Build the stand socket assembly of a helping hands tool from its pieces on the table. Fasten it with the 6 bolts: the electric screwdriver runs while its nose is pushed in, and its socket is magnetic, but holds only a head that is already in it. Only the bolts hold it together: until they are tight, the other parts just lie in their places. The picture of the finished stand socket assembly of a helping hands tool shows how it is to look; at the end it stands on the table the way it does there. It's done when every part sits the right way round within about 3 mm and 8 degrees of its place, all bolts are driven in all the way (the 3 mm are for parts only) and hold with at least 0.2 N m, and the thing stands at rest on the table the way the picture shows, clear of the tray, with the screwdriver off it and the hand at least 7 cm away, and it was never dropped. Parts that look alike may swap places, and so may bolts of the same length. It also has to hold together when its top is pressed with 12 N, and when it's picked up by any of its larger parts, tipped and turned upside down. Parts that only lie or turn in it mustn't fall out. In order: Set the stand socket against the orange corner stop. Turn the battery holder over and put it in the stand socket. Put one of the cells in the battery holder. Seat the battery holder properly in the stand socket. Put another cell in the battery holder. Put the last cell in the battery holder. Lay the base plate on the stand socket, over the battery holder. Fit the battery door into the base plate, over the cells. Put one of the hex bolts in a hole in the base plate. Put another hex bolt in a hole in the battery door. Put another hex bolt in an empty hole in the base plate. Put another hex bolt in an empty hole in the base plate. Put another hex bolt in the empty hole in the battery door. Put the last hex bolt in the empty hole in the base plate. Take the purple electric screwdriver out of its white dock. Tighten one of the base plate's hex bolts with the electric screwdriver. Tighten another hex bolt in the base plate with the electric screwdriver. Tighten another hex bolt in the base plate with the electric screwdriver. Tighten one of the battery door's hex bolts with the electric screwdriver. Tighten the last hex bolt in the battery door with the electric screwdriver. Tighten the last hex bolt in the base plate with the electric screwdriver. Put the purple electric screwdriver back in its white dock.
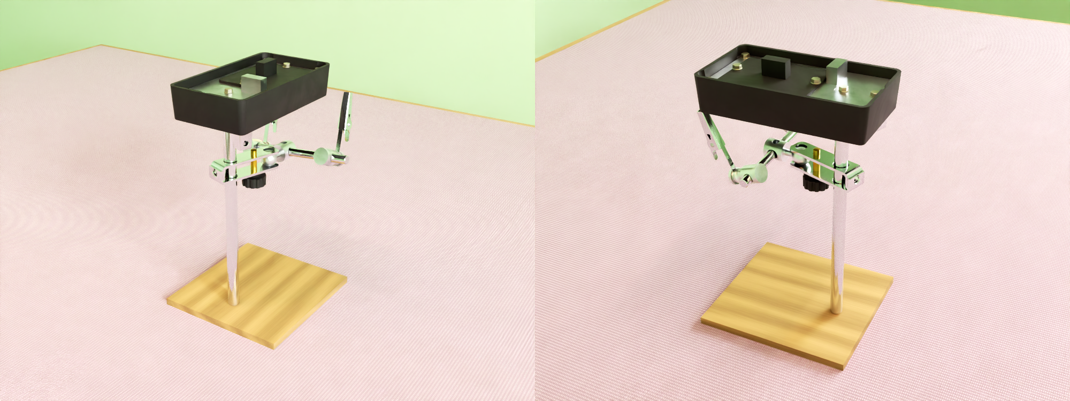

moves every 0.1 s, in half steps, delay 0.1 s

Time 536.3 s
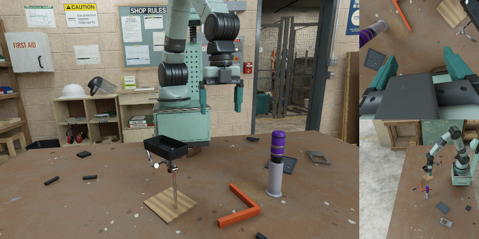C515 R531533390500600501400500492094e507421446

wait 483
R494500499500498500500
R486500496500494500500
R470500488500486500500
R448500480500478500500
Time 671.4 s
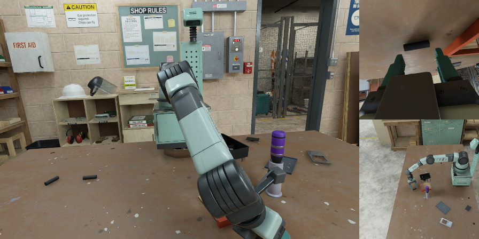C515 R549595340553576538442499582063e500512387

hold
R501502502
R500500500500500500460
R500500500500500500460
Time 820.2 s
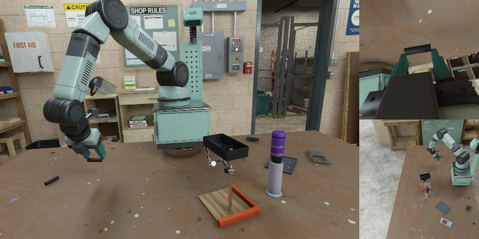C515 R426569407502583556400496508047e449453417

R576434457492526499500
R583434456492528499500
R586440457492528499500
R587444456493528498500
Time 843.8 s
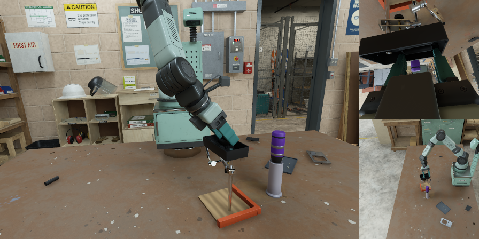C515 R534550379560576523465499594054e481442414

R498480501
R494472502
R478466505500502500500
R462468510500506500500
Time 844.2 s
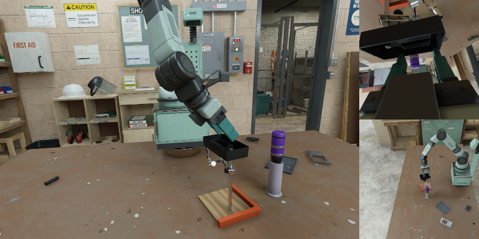C515 R534547379560576523465499594054e482439416

R442474514500508500500
R422482514500510500500
R409492517500512500500
R403500519500514500508
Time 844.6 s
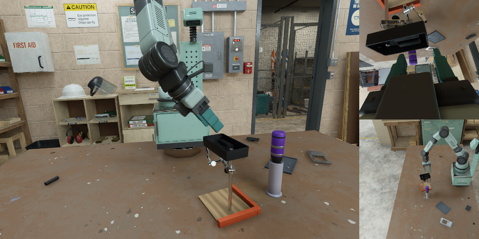C515 R520541382562576519472499596054e475433425

R399502522500514500500
R395500523500514500500
R392500522500514500500
R394502524501514502500
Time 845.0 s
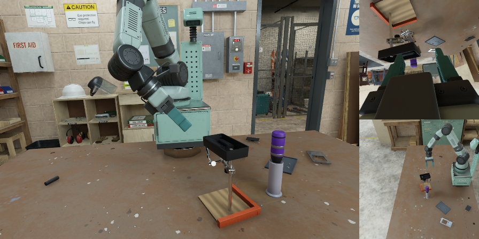C515 R498541386564576512482500598062e467432430

R392502522501514502500
R395502523500514500500
R399504522500514500500
R401506520500512500500
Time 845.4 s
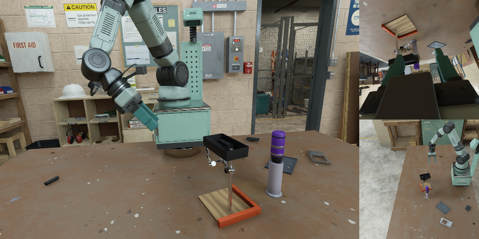C515 R479541391564576506491500600062e461432434

R398510520502512499500
R394514521500514500500e446522513
R394520524501514502500
R392524525501514502500
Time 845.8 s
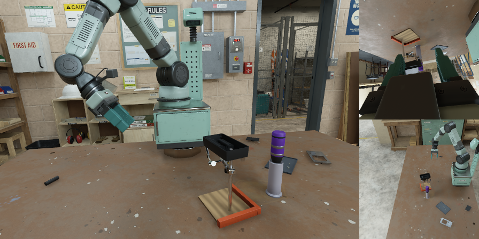C515 R454543396565576499502500600062e448437437

R404526521500514500500
R407528521500514500500
R405536520500512500500
R404542521500512500500
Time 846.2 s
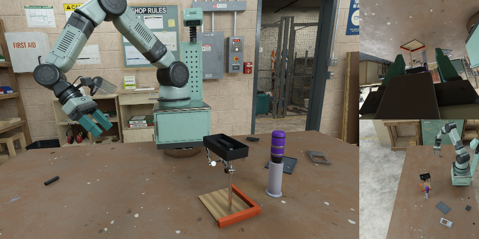C515 R436548400564576493511500599062e440442438

R401550520500514500500
R405552520500514500500
R409558517501512502500
R411560517500512503500
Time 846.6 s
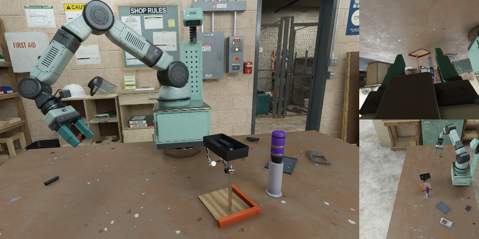C515 R413559404564576487521499598062e425458439

R416558516498512501500
R420556515500512500500
R420562515500512500500
R419570517498512501500
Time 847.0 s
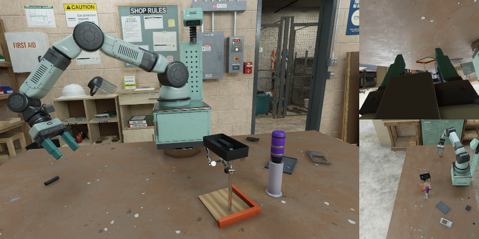C515 R396572408562576482529499596062e414475442

R426568516498510501500
R434560514500508500500
R452548510501506502500
R465540508501506502500
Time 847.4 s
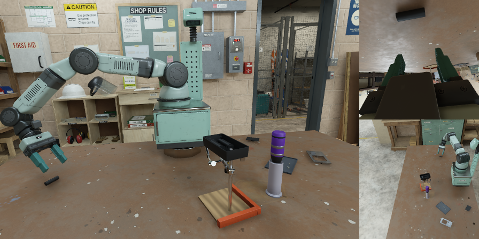C515 R381585411561576478535499594062e408495445

R480526503498504501500
R490518503
hold
hold
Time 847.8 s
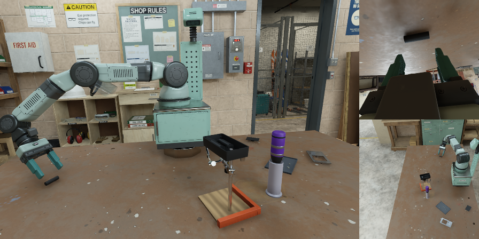C515 R377590412560576476537500593062e407501446

hold
hold
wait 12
R500504500
R498508501
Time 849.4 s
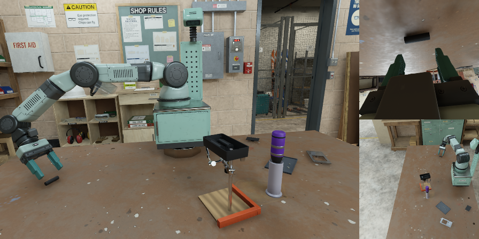C515 R377590412560576476537500593062e407501446

R498514501
R500518503
R501522502
R500520500
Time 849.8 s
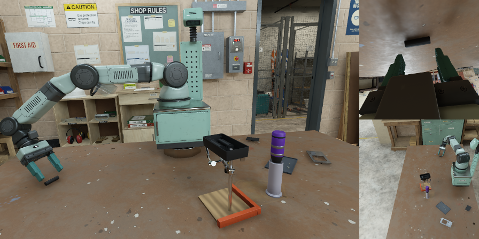C515 R377593412560576476537500593062e407503447

R499514498
R500510500
hold
hold
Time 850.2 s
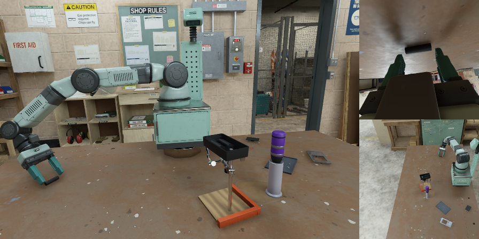C515 R377596412560576476537500593062e407506447

R500500500500500500460
R500500500500500500460
R500500500500500500460
R500500500500500500460
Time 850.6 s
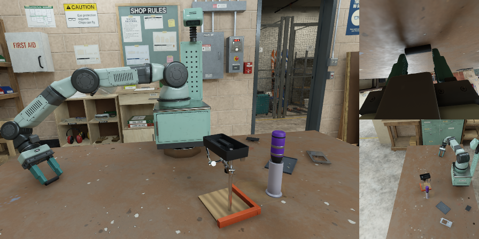C515 R377596412560576476537500593048e407506447

R500502500500502500490
R500500500500500500490
R500500500500500500490
hold
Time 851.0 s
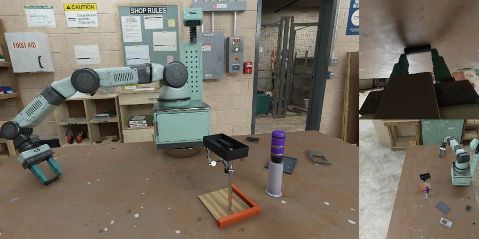C515 R377596412560576476537500593047e407506447

hold
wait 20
R500494500
R504484499
R512472496500498500500
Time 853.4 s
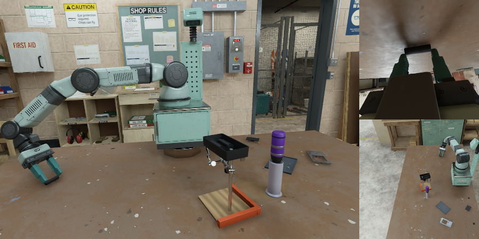C515 R377595412560576476538500593047e407506447

R523460494500496500500
R536446494501494502500
R551436493500494500500
R566428486500492500500
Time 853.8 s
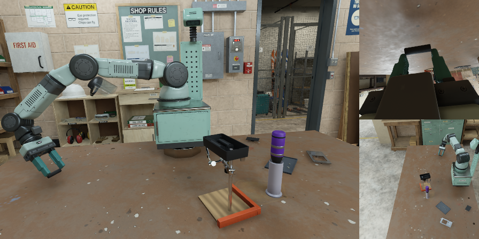C515 R383586411560577478535500594047e408494445

R576428483502488499500
R583428482502488499500
R586428482500488500500
R585428481500488500500
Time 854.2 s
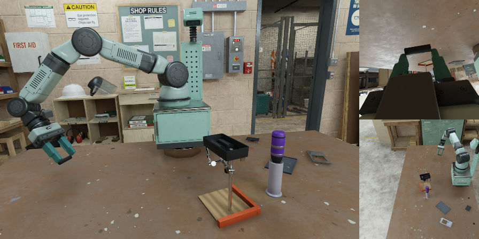C515 R401569407562577483527500596047e419467440

R585432478502486499500e549422494
R588438478500486497500
R591442479499488498500
R592446477500488500500
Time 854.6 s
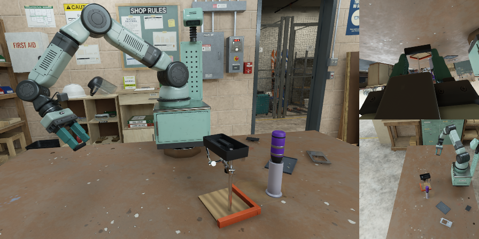C515 R419556403563576488518500598047e430452439

R595448475500486500500
R598454478502486499500
R601460478502486499500
R605466477500486500500
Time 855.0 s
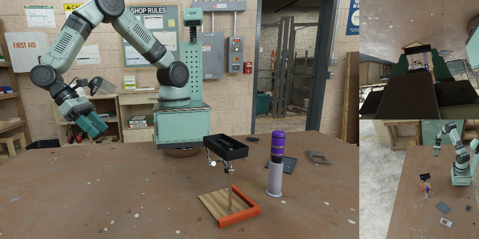C515 R440546398564577495509499600047e443440438

R608472475499484498500
R606478476499484498500
R608484475500486500500
R606490476500486500500
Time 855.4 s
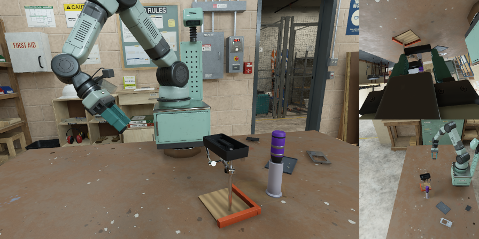C515 R463542393564577502498500600047e454434436

R606494476502486499500
R602496477500486500500
R601498475500486500500
R601498475499484498500
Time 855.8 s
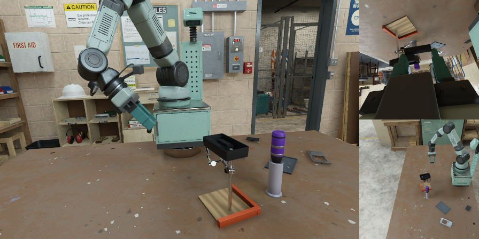C515 R484541388564577509487499599047e463432432

R604500476499484498500
R605500475500486500500
R608500475500486500500
R604500476500486500500
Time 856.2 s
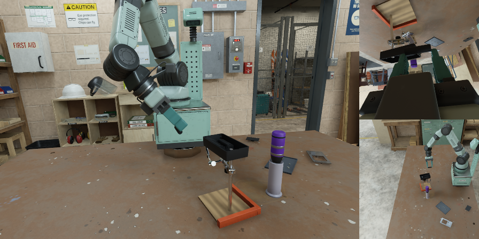C515 R504541384563576516477499597047e470433428

R598502475499486498500
R591504479499488498500e527516470
R576508483500490500500
R556512486500494500500
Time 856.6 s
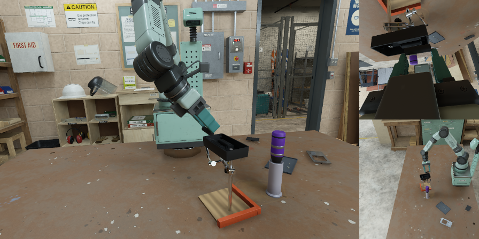C515 R525542379561576522467499594047e479436420

R538514493500496500500
R517510496
R506508498
R502504499
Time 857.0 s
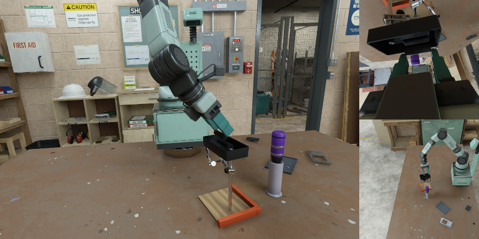C515 R531544378560576523465499594047e481438417

hold
hold
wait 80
R500502500499498498500
R500506500493498498500
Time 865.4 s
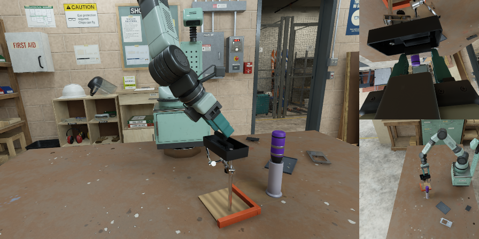C515 R531544378560576523465499594047e481439417

R499512498489500496500
R499516498488500497500
R498516501490500498500
R498512501493500498500
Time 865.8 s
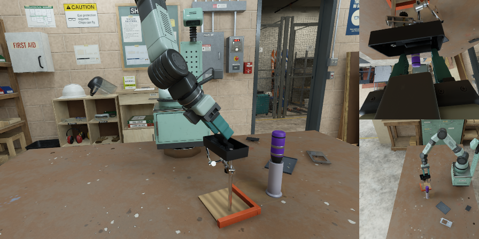C515 R531547378562576518465507593047e479439417

hold
R500502500
hold
hold
hold
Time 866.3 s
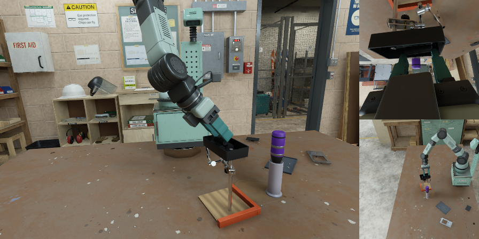C515 R530548378563576516465509593047e478439417

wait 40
R501500502
R501502504
R501504504503500500500
R500504500507500502500
R500504497510500502500
R502506499511500504500
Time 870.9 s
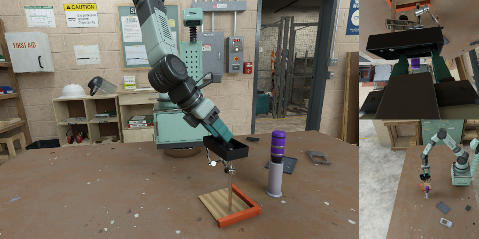C515 R531549378562576519465506593047e479440415

R499508498508500504500
R502506499505500503500
R502506499
R500506500
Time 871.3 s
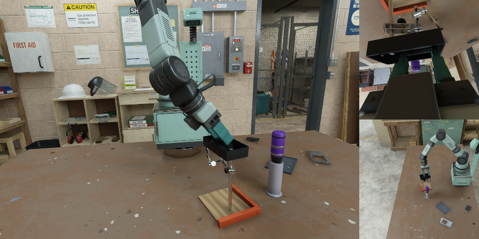C515 R531550378560577523465500594047e480442414

R500506500
R499504498
R500504500
hold
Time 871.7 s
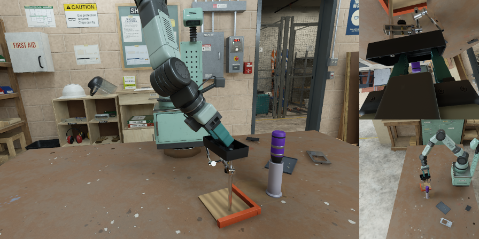C515 R531551378560577523465500594047e480442413

R500500500
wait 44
R500500500500500500514
R500500500500500500507
hold
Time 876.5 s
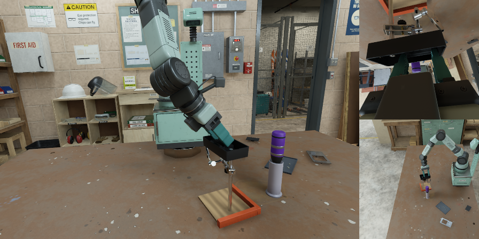C515 R531551378560577523465500594055e480442413

hold
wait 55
R500494500
R500488500
R501480502500498500500
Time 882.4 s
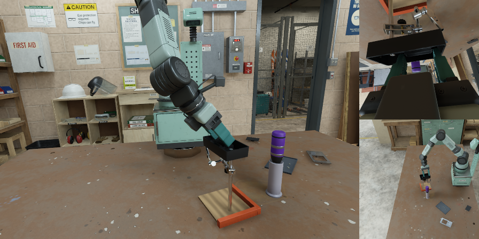C515 R531550378560577523465500594054e480441414

R505472503500496500500
R517468512500490503500
R532470523498482504500
R550476537495470507500
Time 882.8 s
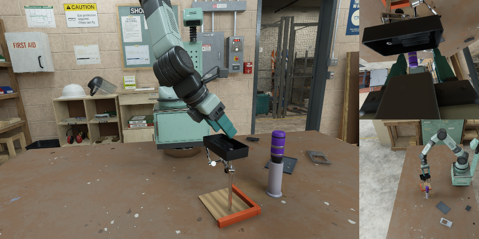C515 R534544380557578526458500591054e484437417

R565486546493458511467
R579494554492450512500
R586500559490446510500
R587502561490446510500
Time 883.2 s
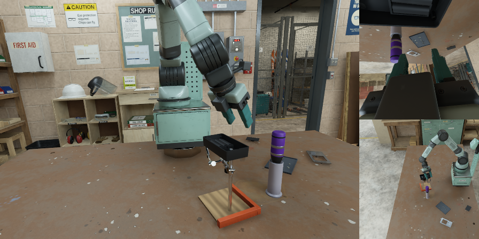C515 R547542390543583537434501575042e493436419

R591502563488444510500
R590502561486444508500
R586504556486448508500
R588504555485446507500
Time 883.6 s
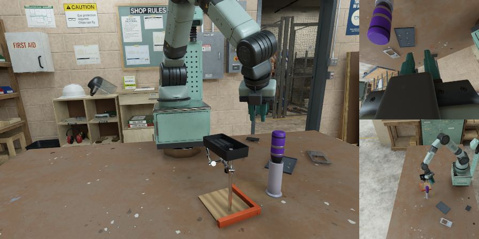C515 R568542404518589542408500539021e513436421

R587506554485446504500
R584510550486448501500
R584516550486448501500
R579520547484452500500
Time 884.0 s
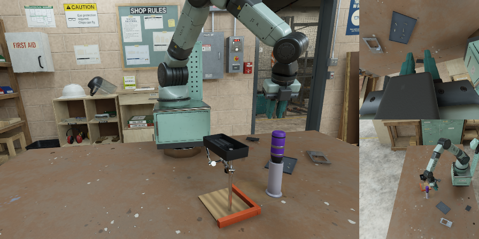C515 R586545414501594535400500501021e528440425

R577526548486452498500
R578532545488454497500
R583538546486452496500
R585544545485452494500
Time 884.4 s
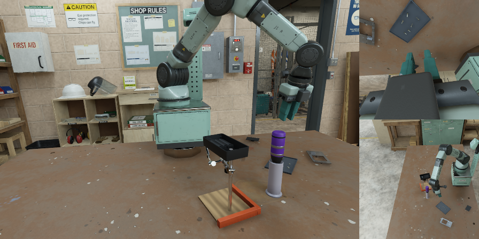C515 R602551425492597524406500466021e544447429

R579548544487452493500
R580554546489452493500e566556519
R579558544489454493500
R578564543490456490500
